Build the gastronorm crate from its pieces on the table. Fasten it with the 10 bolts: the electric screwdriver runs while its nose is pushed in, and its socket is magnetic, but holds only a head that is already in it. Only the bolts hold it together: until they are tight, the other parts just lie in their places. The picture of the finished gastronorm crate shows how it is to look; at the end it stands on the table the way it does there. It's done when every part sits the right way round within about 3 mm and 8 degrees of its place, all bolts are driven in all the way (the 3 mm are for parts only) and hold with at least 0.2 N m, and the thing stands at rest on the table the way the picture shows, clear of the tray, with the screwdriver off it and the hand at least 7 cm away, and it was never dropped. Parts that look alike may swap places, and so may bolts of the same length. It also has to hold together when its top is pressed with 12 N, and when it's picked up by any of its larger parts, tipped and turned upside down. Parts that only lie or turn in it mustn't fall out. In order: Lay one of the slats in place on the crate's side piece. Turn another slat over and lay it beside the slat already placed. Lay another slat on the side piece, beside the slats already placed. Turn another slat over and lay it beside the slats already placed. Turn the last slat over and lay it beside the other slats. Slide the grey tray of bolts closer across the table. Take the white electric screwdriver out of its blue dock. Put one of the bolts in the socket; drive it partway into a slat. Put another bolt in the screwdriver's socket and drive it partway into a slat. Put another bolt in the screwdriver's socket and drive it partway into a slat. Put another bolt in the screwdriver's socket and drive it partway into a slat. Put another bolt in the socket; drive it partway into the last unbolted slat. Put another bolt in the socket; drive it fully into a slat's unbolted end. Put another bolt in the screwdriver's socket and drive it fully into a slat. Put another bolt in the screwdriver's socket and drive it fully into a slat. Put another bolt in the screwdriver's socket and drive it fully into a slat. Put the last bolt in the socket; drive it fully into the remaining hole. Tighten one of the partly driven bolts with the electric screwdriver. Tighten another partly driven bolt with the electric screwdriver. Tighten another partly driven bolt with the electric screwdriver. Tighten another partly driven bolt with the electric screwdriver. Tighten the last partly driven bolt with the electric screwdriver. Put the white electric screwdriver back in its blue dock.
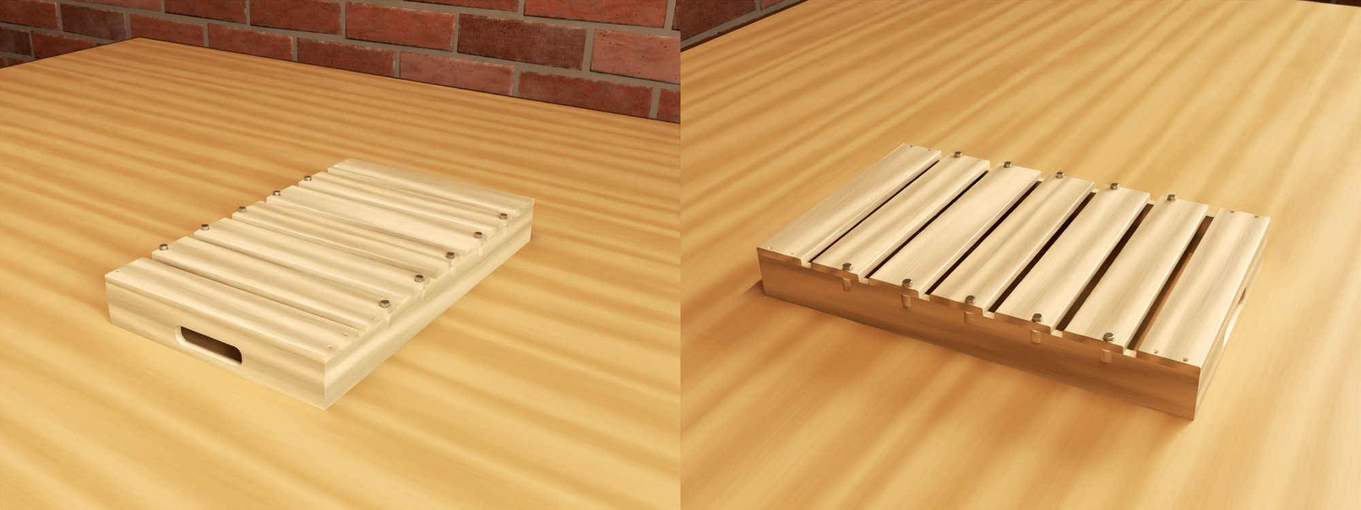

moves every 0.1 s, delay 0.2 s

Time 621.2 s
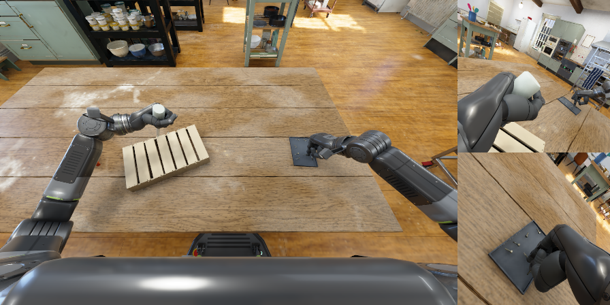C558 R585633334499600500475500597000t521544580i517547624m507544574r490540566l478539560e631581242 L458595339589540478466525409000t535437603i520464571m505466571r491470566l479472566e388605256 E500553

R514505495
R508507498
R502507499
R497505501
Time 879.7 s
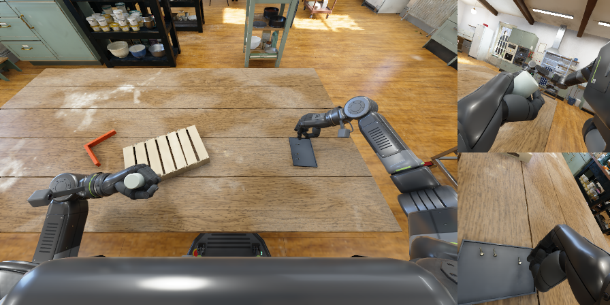C557 R579632353499600500414500551000t521544581i517548625m506543574r490540566l478539560e618591269 L458594280584530455446544429000t535437603i520463569m506465569r491469565l478470563e401615213 E500553

Lm500489490l500489484
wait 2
R500501500 Lm499489490
R500504501
R500507501
R500508500
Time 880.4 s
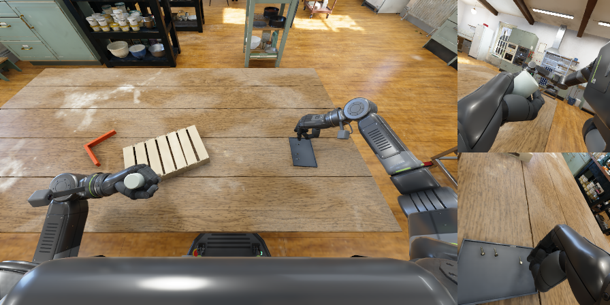C557 R579632353499600500414499550000t521544581i517548625m506543574r490540566l478539560e618591269 L458594280584530455446544429000t535437603i520463569m505465569r491469565l479470563e401615213 E500553

R501508499
R501506498
R501503497 Ll499489484
R502501495
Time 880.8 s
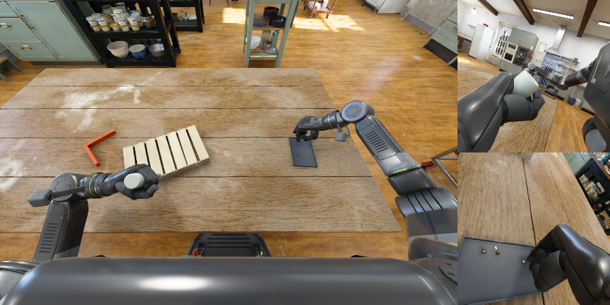C558 R579636353499600500414499550000t521544581i517548625m506543574r490540566l478539560e617592268 L458594280584530455446544429000t535437603i520463569m505465569r491469565l479470563e401615213 E500553

R502500495
R501500495
R500499495
R500499496
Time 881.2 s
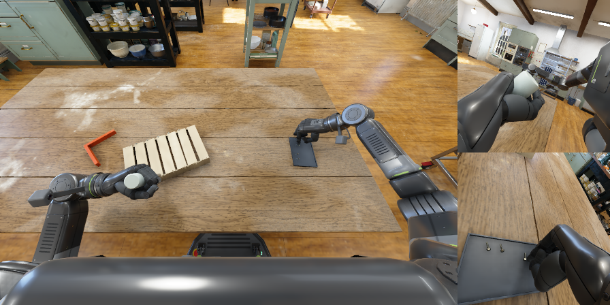C557 R580636351499600500414499550000t521544581i517548625m506543574r490540566l478539560e619592266 L458594280584530455446544429000t535437603i520463569m505465569r491469565l478470563e401615213 E500553

R500498497
R499497497
R500493497
R500488498
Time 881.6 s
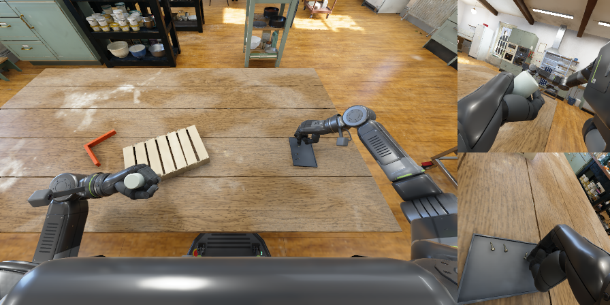C557 R580636349499600500414499550000t521544581i517548625m506543574r490540566l478539560e619591265 L458594280584530455446544429000t535437603i520463569m505465569r491469565l478470563e401615213 E500553

R500481500 Lm500489490
R500477500
R500478500
R500483499
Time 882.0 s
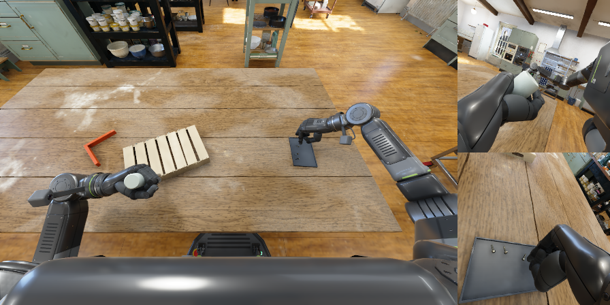C557 R580630349499600500414499550000t521544581i517548625m506543574r490540566l478539560e621589265 L458594280584530455446544429000t535437603i520463569m505465569r491469565l478470563e401615213 E500553

R499490499
R499495500
Lr498487490
hold
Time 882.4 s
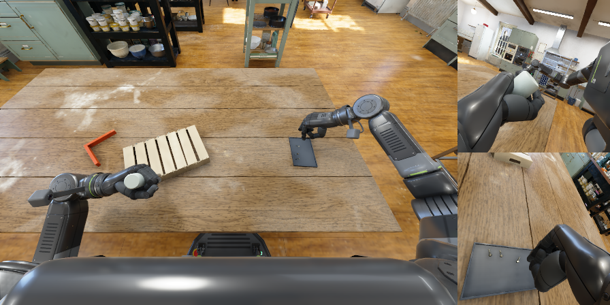C557 R580625348499600500414499550000t521544581i517548625m506543574r490540566l478539560e622588265 L458594280584530455446544429000t535437603i520463569m505465569r491469565l478470563e401615213 E500553

hold
Rt500500502i500503501
Rt499498517i498517503
Rt497481538i497537504
Rt495458541i498548500l501500500 Lm500488491l500489483
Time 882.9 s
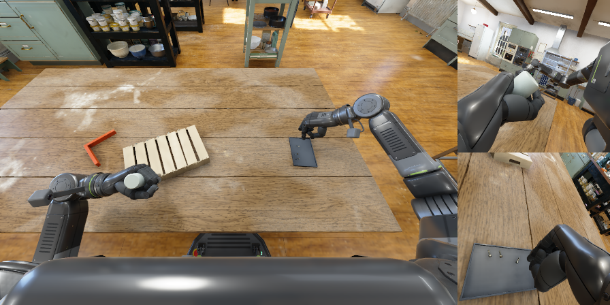C557 R580625348499600500414499550000t521544585i517552626m506543574r490540566l478539560e622588265 L458594280584530455446544429000t535437603i520463569m505465569r491469565l478470563e401615213 E500553

Rt495447526 Lr499488489
Rt497459507l501500500
Rt499481498i500511497
Rt500493498
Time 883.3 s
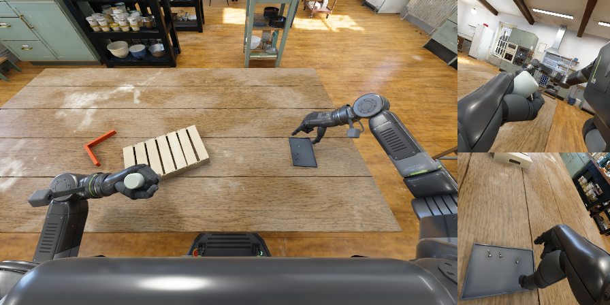C557 R580625348499600500414499550061t515495625i515597626m506543574r490540566l478539560e622588265 L458594280584530455446544429000t535437603i520463569m506465569r491469565l479470563e401615213 E500553

hold
hold
hold
hold
hold
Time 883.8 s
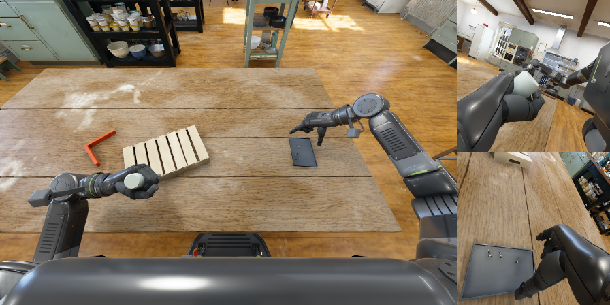C557 R580625348499600500414499550072t515488623i515605624m506543574r490540566l478539560e622588265 L458594280584530455446544429000t535437603i520463569m505465569r491469565l479470563e401615213 E500553

hold
hold
Lm499489490
hold
hold
hold
hold
Ll499489484
hold
hold
hold
Li501491488
Lm500489490
hold
Ll500489484
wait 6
R499499501500501499500t500510501i500495501
R497499502500501497500t500515502i500490502 Li501491487
R492498504501503493500t500515499i500489501
R485497507501504489500t500512494i500487496
R480496510501506486500t500511487i500489492
R476495512501507484500t500511484i500488485 Lr498487490
